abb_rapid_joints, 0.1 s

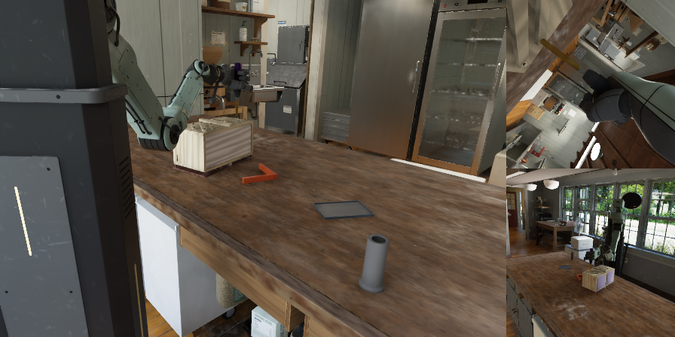R joints 15 36 88 -44 -50 -54, 779 -365 315, 9 -99 -7, 99 10 -5, 0, tips 44 76 123, 27 50 77, 7 48 77, -13 45 71. Torso joints 549. Base. Camera -622 -312 425, 95 -3 -32, -3 -100 2
MoveAbsJ [15.3,36.3,87.7,-43.8,-49.6,-54.4], vmax, fine, tool0;
g_MoveTo 0.0;
Set_thumb [44.0,76.1,123.4];
Set_index [26.9,49.8,76.9];
Set_middle [7.3,48.4,77.4];
Set_ring [-12.8,45.3,70.8];
Set_torso [548.5];
Set_base [0.0,0.0,0.0];

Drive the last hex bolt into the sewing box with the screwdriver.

MoveAbsJ [15.1,36.3,87.4,-44.9,-49.4,-54.5], vmax, fine, tool0;
Set_thumb [43.1,78.2,122.0];
Set_index [27.7,56.7,70.5];
Set_middle [6.3,50.7,74.9];
Set_ring [-12.7,47.2,68.7];
